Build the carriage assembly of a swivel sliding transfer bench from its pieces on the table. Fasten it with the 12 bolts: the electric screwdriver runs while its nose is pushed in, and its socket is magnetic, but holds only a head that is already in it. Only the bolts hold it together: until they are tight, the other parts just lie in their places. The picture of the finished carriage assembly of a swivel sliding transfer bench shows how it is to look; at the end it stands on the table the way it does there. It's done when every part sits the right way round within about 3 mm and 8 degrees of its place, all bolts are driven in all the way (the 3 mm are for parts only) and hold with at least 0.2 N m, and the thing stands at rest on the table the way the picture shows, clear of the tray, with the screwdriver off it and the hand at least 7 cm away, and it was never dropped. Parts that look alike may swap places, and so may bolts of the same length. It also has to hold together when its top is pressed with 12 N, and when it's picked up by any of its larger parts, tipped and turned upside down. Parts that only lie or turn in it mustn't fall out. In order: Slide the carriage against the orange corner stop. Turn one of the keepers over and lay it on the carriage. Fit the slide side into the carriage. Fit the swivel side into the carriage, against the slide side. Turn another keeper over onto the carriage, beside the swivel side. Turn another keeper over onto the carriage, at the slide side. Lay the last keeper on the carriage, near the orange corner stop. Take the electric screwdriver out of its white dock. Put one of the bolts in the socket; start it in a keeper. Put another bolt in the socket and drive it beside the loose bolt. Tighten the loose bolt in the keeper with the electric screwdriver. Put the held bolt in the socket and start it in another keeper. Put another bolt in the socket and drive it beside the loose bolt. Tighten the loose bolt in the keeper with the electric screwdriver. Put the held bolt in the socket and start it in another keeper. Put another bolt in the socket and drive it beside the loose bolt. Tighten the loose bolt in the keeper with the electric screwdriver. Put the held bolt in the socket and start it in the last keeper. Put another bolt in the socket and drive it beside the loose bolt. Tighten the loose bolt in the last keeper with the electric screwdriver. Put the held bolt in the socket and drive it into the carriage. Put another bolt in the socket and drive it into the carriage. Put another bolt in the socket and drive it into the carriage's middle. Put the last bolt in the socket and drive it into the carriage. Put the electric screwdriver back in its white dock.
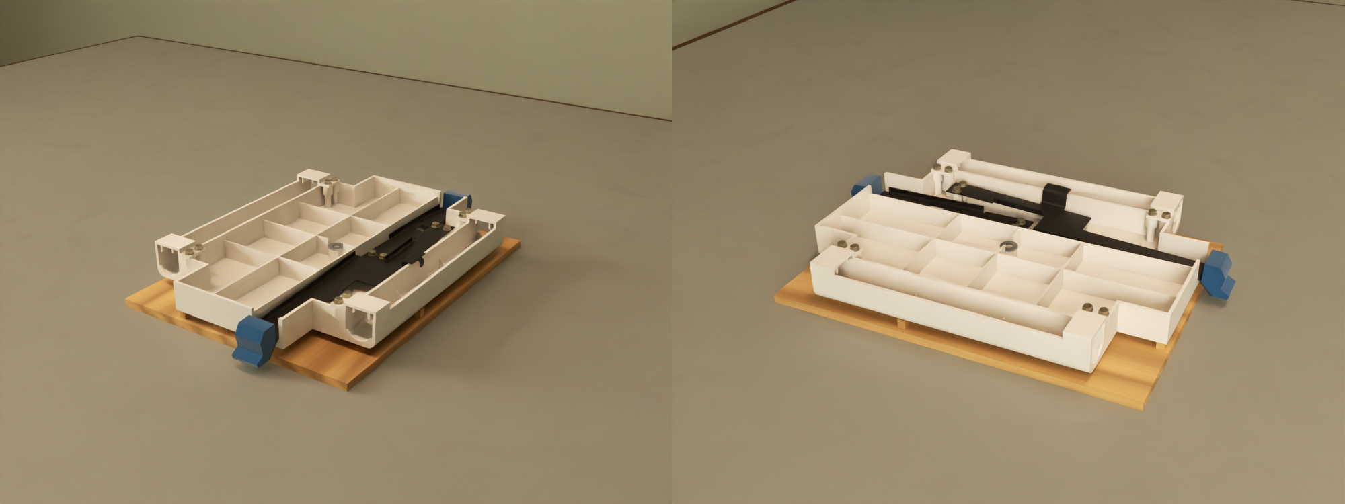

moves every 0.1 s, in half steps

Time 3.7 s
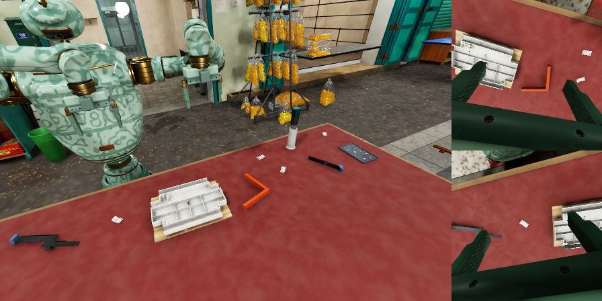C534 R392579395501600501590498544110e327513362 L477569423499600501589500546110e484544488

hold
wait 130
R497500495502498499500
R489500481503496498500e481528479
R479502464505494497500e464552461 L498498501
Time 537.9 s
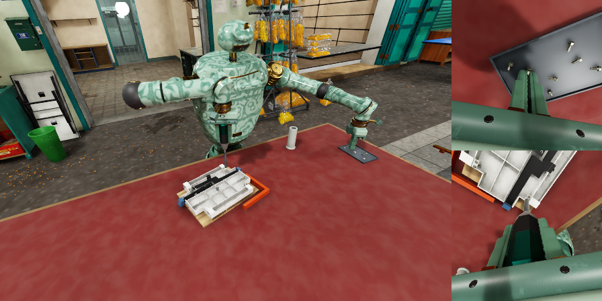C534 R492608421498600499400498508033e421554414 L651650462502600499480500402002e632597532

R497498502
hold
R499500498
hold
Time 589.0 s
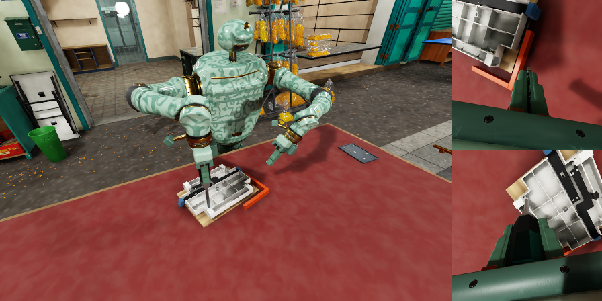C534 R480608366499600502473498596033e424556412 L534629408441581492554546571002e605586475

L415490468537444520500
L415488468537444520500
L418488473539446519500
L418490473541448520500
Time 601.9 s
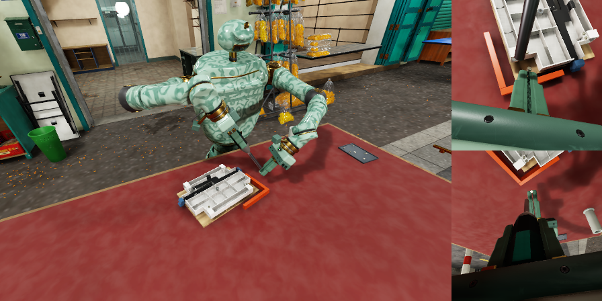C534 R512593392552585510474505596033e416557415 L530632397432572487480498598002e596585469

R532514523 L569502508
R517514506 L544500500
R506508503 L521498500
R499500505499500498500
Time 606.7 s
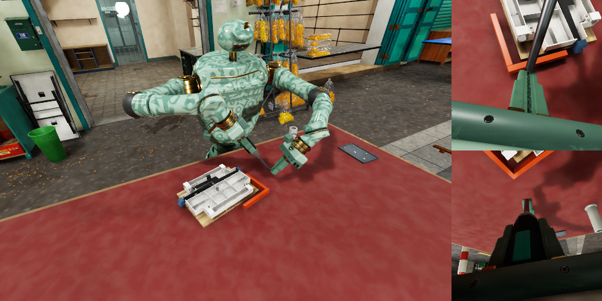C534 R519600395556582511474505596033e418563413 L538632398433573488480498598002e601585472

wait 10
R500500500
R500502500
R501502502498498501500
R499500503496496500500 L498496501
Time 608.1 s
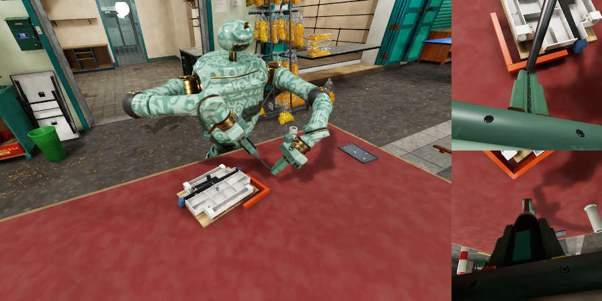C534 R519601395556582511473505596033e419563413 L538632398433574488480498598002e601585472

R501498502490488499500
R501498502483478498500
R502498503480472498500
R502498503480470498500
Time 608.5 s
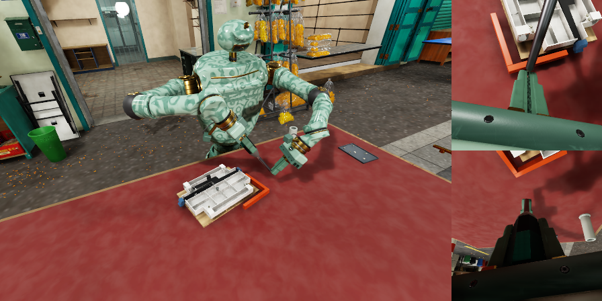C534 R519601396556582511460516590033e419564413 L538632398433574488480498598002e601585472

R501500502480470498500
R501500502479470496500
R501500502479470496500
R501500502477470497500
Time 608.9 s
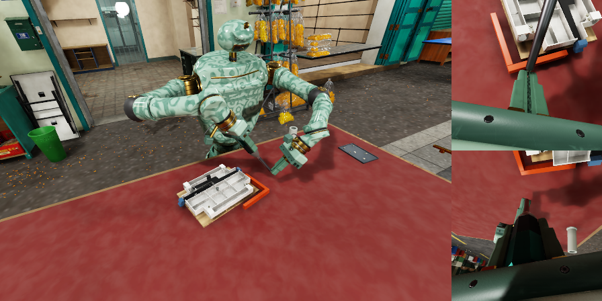C534 R519601396555583511441530575033e419566413 L538632398433574488480498598002e601585472

R502500503477470497500
R501498502477470497500
R501498502479470496500
R501500502479470496500
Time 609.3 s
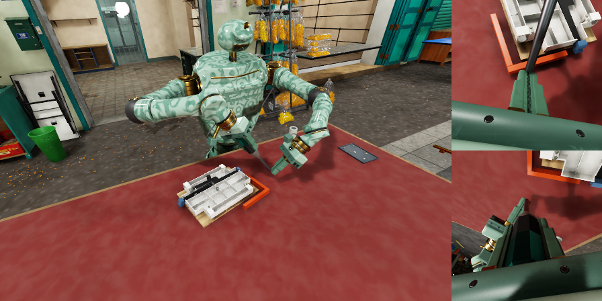C534 R518601396555583510427542554033e419568413 L538632398433573488480498598002e601585472

R500498500480470498500
R500498500477470497500
R498498501477470497500
R498498501479470496500
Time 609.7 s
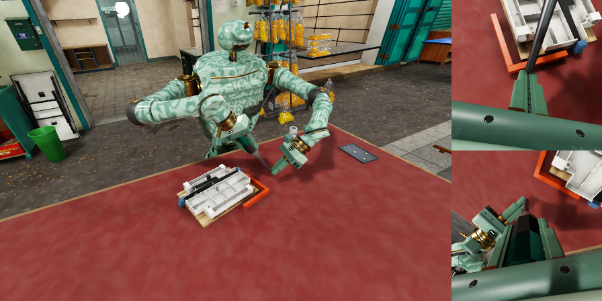C534 R518602396555583510418551527033e420570412 L538632398433573488480498598001e601585472

R500498500483476498500e502500499
R501498502486482499500
hold
R499496503497498499500
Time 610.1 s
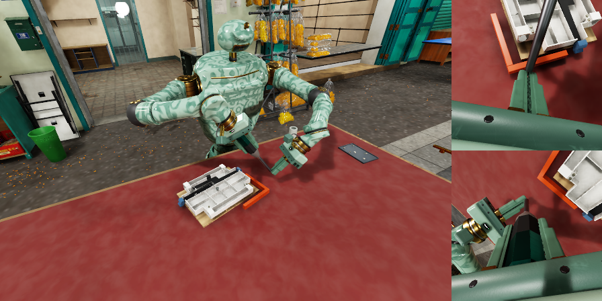C534 R518602396555583509417554511033e420570412 L538632398433573488480498598002e601585472

R498496501
R498496501
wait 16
L499500503500500500514
L499500503500500500508
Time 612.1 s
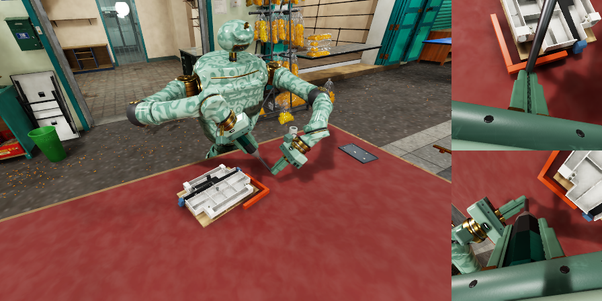C534 R518602396555583509417554510033e420570412 L538632398433573488480498598003e601585472

hold
hold
R498494501 L500500500
R497492502 L504504500
R493490500 L511506503496504498500
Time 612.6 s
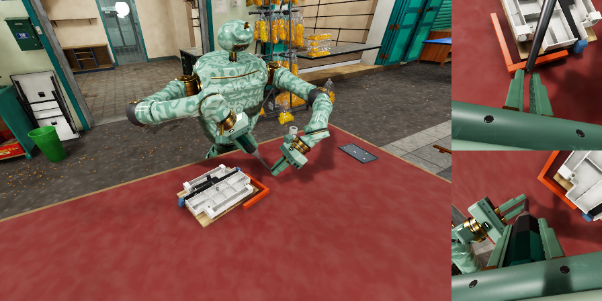C534 R517601395555583509416554510033e420570412 L539632398433573488480498598009e601585472

R486488496499500503500 L523508508490510494500
R478486490499500505500 L538508515483522491500
R471486482499500510500 L555508524474534487500
R464488474498500513500 L568508530468542484500
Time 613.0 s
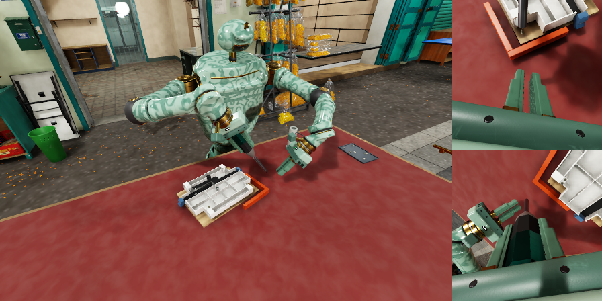C534 R513599393551585509414550510033e419568413 L547635401436576489497512599009e605586475

R459492473497500518500 L575508533466548481500
R453494467496500521500 L580508535465554479500
R452494465496500521500 L581510536465558479500
R452496465496500521500 L581510536466558481500
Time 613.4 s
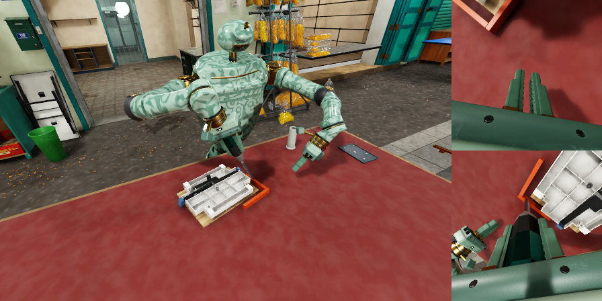C534 R503598385538592507408538509033e419564413 L565637408445583491538535585009e614588483

R451496463496500521500 L581506536467558480500
R453496462496500521500e509478499 L582502538470560480500
R453496462496500521500 L584500537472562479500
R452494465496500521500 L581504536473560481500
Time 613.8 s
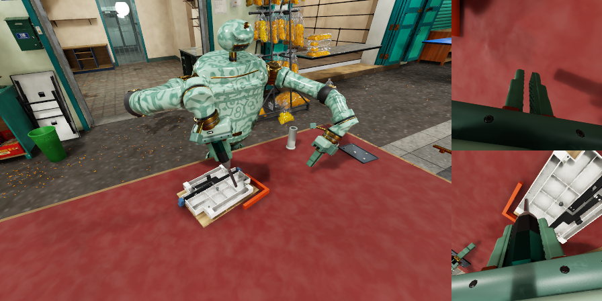C534 R492598377523597504403523508033e421561413 L583638416454589493576543549009e620588492

R452496465496500521500 L582508538476562482500
R455494466496500521500 L582506538476564482500
R452492465496500521500 L581506536477564481500
R457496469497500518500 L581506536480564481500
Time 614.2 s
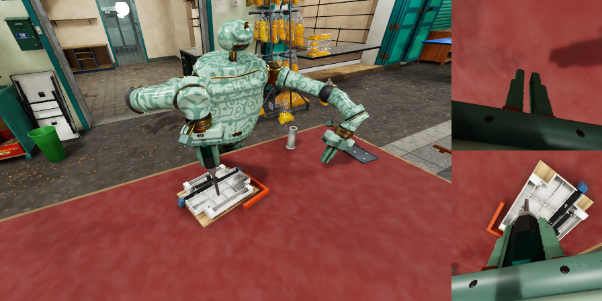C534 R482597369508600502401508507032e424558412 L602640424465593495594535499009e625590500

R464504477497500515500 L583504535480564481500
R475510484497500511500 L583504535483564482500
R486514492498500508500 L584504537486566483500
R492520498 L582506538486566483500
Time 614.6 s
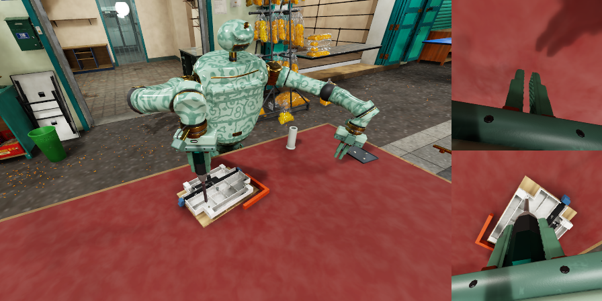C534 R476600365499600500400499507033e425558412 L620641432476597497584519449009e628590506

R497522499 L582504538488566484500
R498516501 L582502538490566483500
R499510503 L578506538491566484500e511498524
R500506504 L578506538494568485500
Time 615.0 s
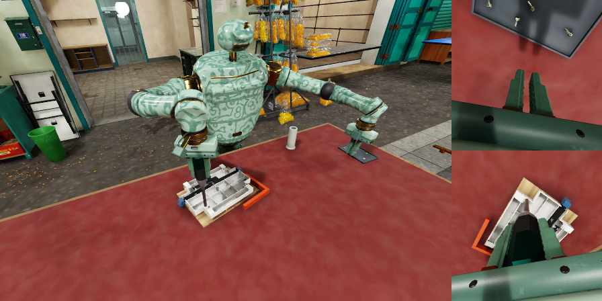C534 R475604365498600500400498507033e424561412 L638643440487599498550505413009e630591512

R501500502 L583506535495568484500
L577506534495564484505
L566504531497556488500
L551500524498544489500
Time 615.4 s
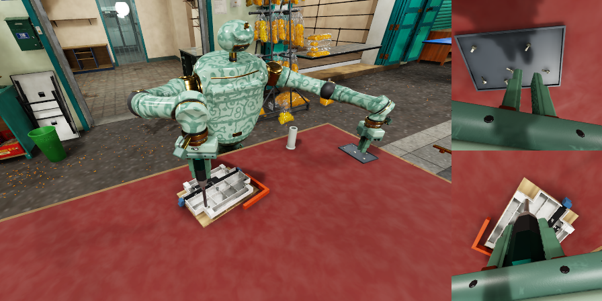C534 R476605365498600500400498507033e424561411 L655644447497600500504500400014e631591515

L533498513499530491497
L516498507501516495500
L506498503
L501498502500502500500
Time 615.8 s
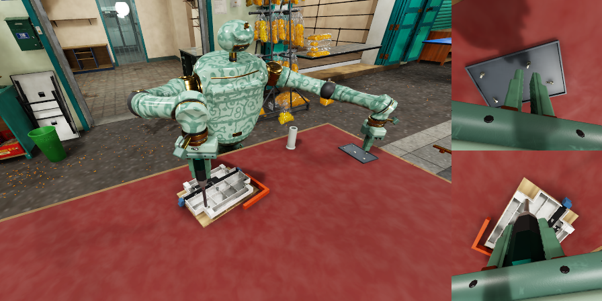C534 R476605365498600500400498507033e424561411 L660644449501600500489500401011e631591516

hold
hold
hold
hold
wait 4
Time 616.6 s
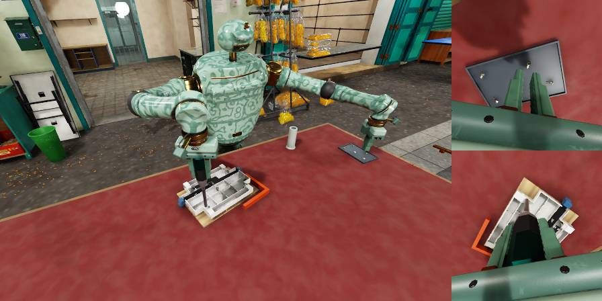C534 R476605365498600500400498507033e424561411 L660644449500600500488500401011e631591516

hold
hold
hold
hold
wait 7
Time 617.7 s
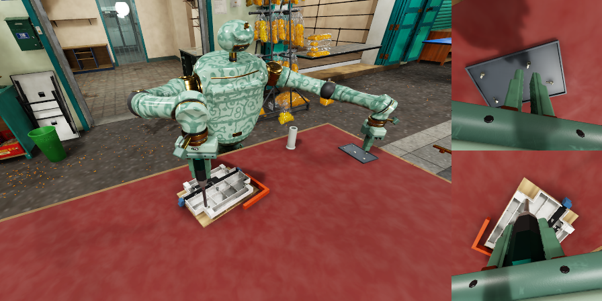C534 R476605365498600500400498507033e424561411 L660644449500600500488500401011e631591516

hold
hold
hold
hold
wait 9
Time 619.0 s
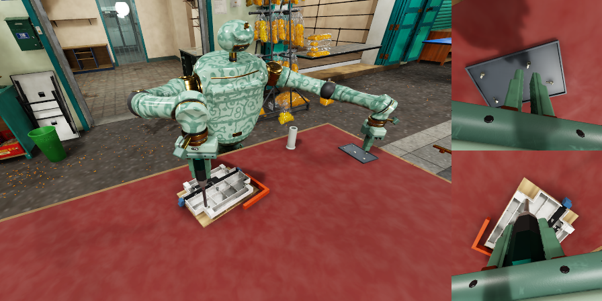C534 R476605365498600500400498507033e424561411 L660644449500600500488500401011e631591516

hold
hold
hold
hold
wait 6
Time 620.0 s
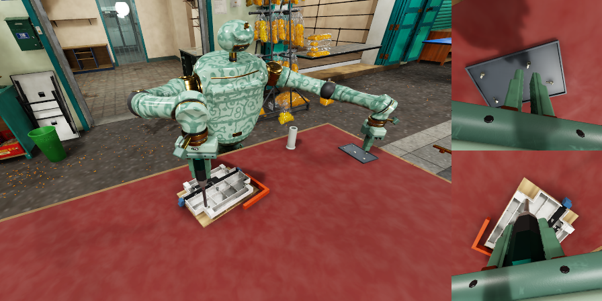C534 R476605365498600500400498507033e424561411 L660644449500600500488500401011e631591516

hold
hold
hold
hold
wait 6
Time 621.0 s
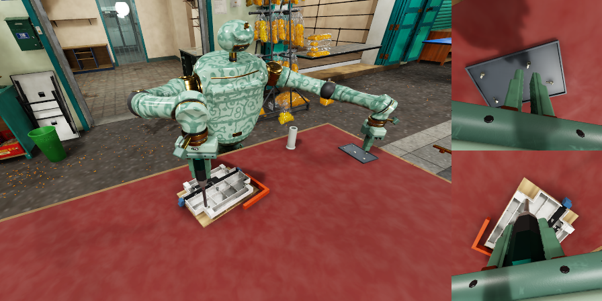C534 R476605365498600500400498507033e424561411 L660644449500600500488500401011e631591516

L500502500
R498498504 L500508500
R498500504 L498514501
R499502503 L498520501499502498500
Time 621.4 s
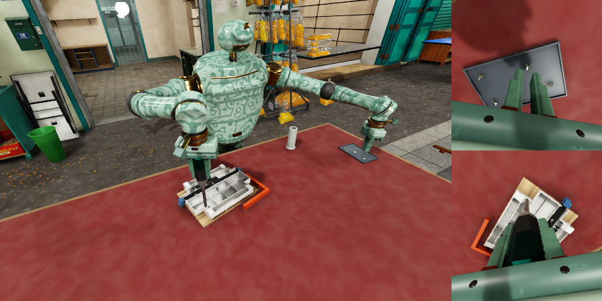C534 R475605365498600500400498507033e424561412 L660646449500600500488500401011e631592515

R501502502 L497520499
R498500501 L497516499
R498500501 L498510501
L498504501
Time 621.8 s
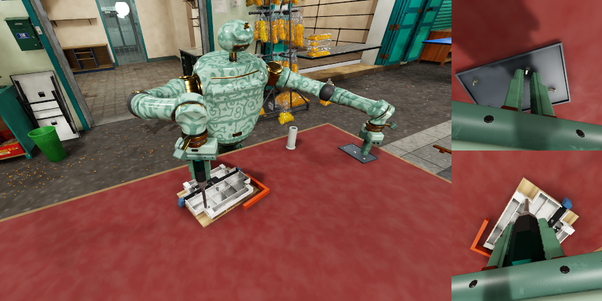C534 R475606365498600500400498507033e423562412 L659650449501600500488500401011e630594515

R501500502 L498500501
L498500501
hold
hold
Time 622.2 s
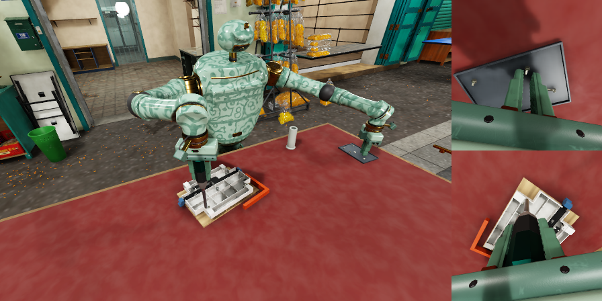C534 R475607365498600500400498507033e424562411 L659650449501600500488500401011e630594516

hold
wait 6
L499498503
R501500502 L500500504
R501502502 L500502504
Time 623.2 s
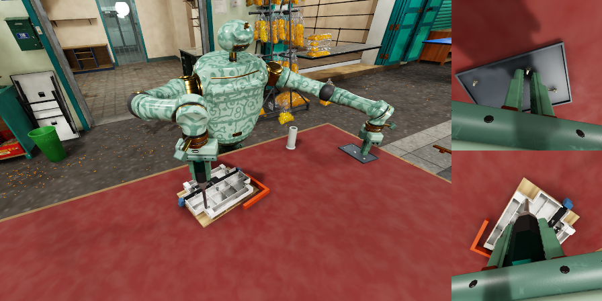C534 R476607365498600500400498507033e424562411 L659650449501600500488500401011e630594516

hold
R499498503 L499500503
L499500503
R497496502 L500500500500500500497
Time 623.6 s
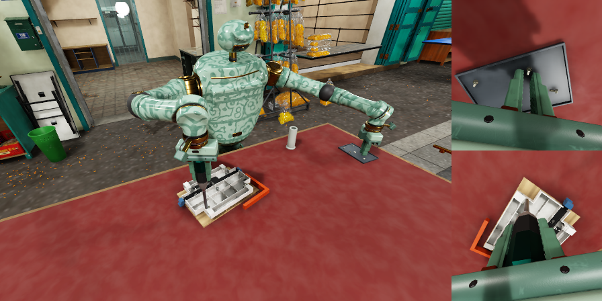C534 R476607365498600500400498507033e423562411 L659651449501600500488500401012e630594516

R496496500
L498500501500500500497
R502498499
L499500503500500500495
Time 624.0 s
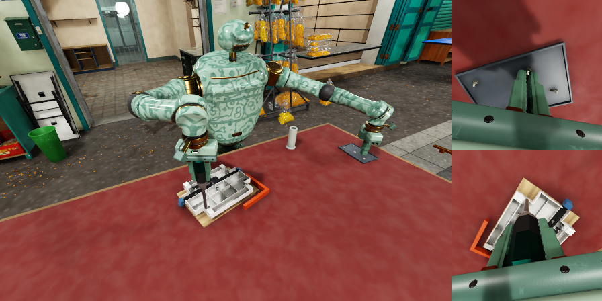C534 R475607365498600500400498507033e424562411 L659651449501600500488500401001e630594516

R503496501
hold
R502498503
hold
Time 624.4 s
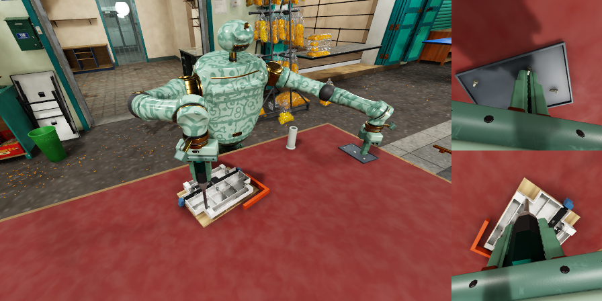C534 R476607365498600500400498507033e424562411 L659651449501600500488500401002e630594516

R498498504 L500500500
hold
R498498504
R498498504
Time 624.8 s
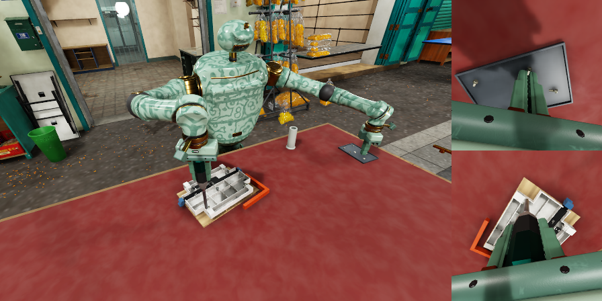C534 R476608365499600499400499507033e423563412 L659651449501600500488500401002e630594516

R498498501
R500498500
R503498501
hold
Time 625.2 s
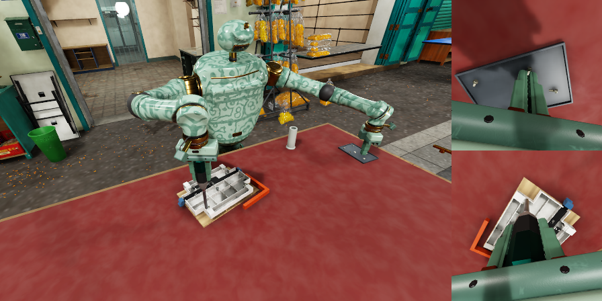C534 R476608365498600500400498507033e423563411 L659651449501600500488500401002e630594516

hold
hold
hold
hold
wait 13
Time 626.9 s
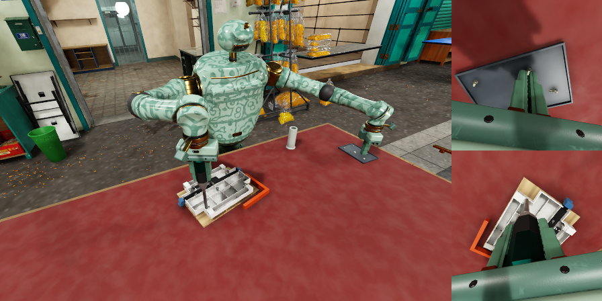C534 R476608365498600500400498507033e424562411 L659651449501600500488500401002e630594516

R501500502
R499504503
R498506501 L501496502
R498508501 L501486502
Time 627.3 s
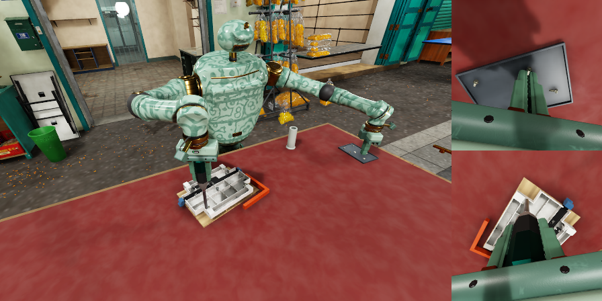C534 R476608365498600499400498507033e423563411 L659650449501600500488500401002e630594516

L498472501
R501506502 L484464496499492503500
Re500496500 L463466487499478505500
L440472479501464509500
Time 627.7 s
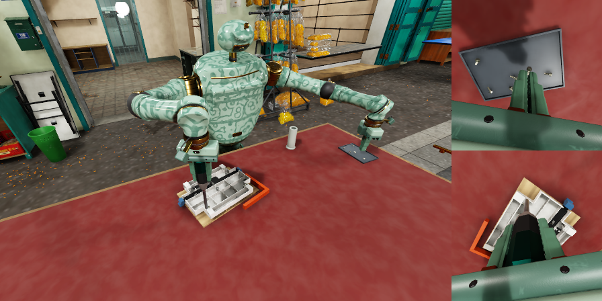C534 R476608365498600499400498507033e423562411 L654643448499600499499499400002e631592517

R498506501 L420478472501450513500
L407486466502442515500
L401488465505440516500
R500508500 L397490465506438515500
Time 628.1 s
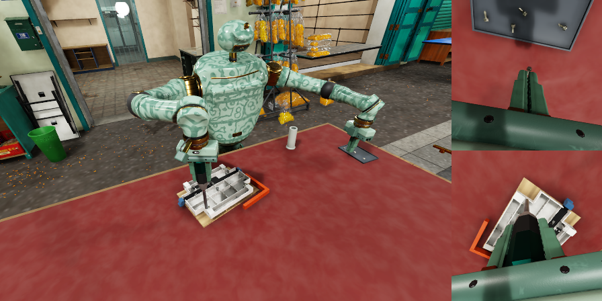C534 R476608365498600500400498507033e423562412 L633640440489599498542503409002e631590514

L399492466507440517500
L401490465507440517500
L402490462510438517500
L403490464510440517500
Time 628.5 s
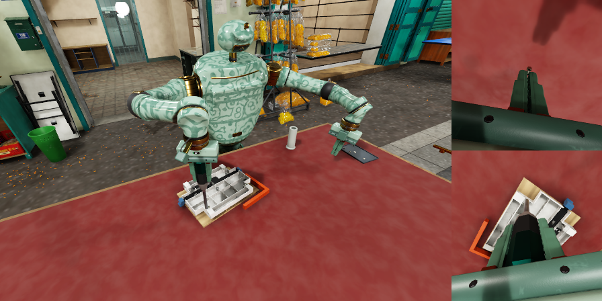C534 R476609365498600500400498507033e424562411 L612638432478597497577516438002e629589508

L404494465513440518500
L402492466514442517500
L400488467514444517500
R498508501 L399486468517442518500
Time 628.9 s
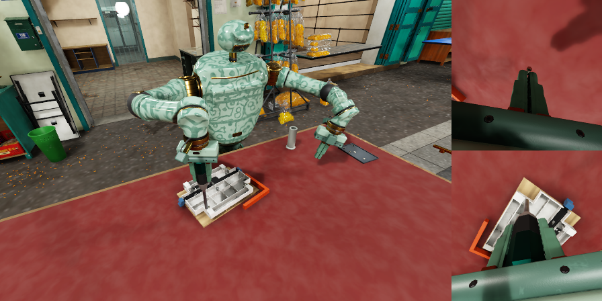C534 R476609365498600500400498507033e424562411 L590636425467594496593531480002e625589500

L401488472520442519500
L403490468520444519500
L403490464520444519500
R501508502 L402486462523444519500
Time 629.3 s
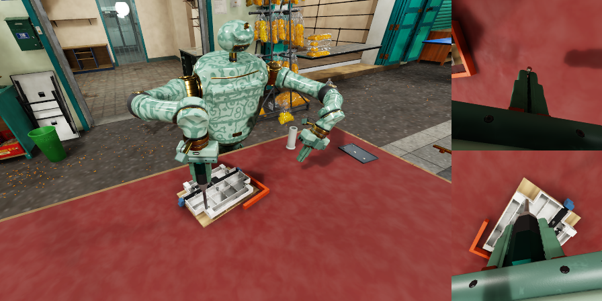C534 R476609365498600500400498507033e423562411 L568634418456590494586544526002e620588490

L401486460524444518500
R498508501 L402486462525446520500
L402488466525446520500
L403488468527448519500
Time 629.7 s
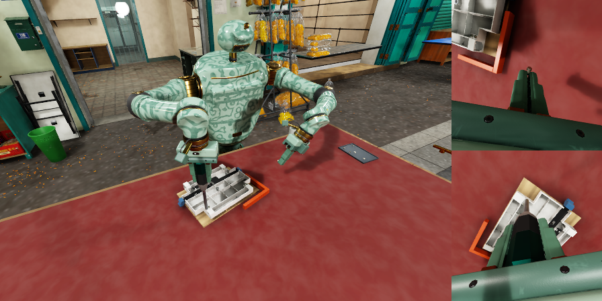C534 R476609365498600500400498507033e423563411 L549631411447585492564546562002e611587480

L404486465530448520500
L404486465532450519500
L403488468533450520500
L401488469533450520500
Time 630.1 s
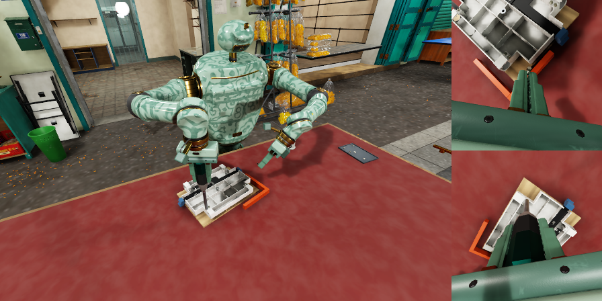C534 R476609365498600500400498507033e423563411 L524628403437577490523531592002e599585470

L400488467534452519500
L404488465535454521500
L406490464534456519500
L421504471528466516500e434498478
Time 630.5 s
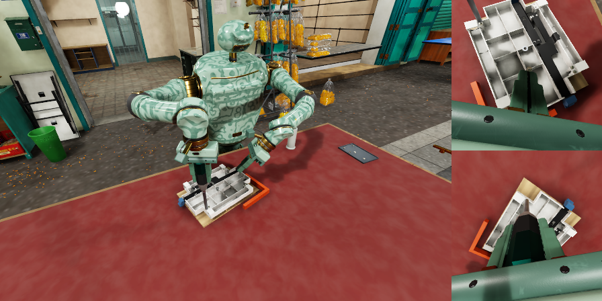C534 R476609365498600500400498507033e423563411 L503626396430570489489505599002e583585463

L445528481518478511500
L465546488508488507500
L478560494
L486554499500498500500
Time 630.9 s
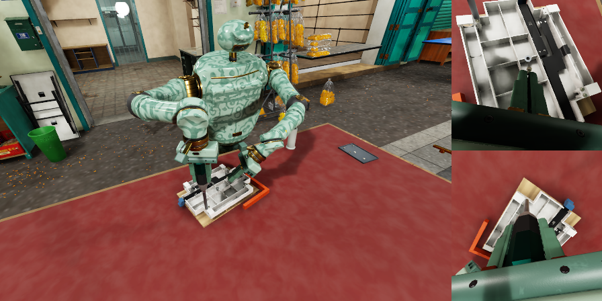C534 R476609365498600500400498507033e423562412 L496637393428568488481498598002e574589461

L491542501
L497528499
L500520500
L502512499
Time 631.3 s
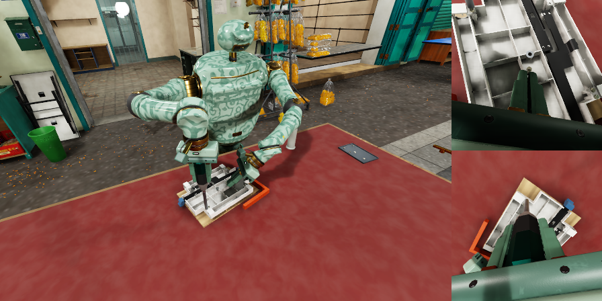C534 R476609365498600499400498507033e423562412 L495642393427568487480498598002e571593462

L503514501
hold
hold
hold
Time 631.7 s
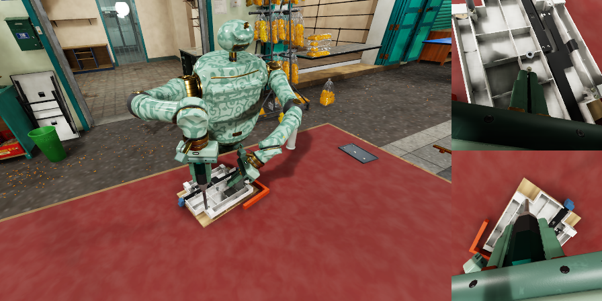C534 R476609365499600499400499507033e423563412 L495642393427567487480498598002e571594462

hold
L500512500
hold
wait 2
R500506500
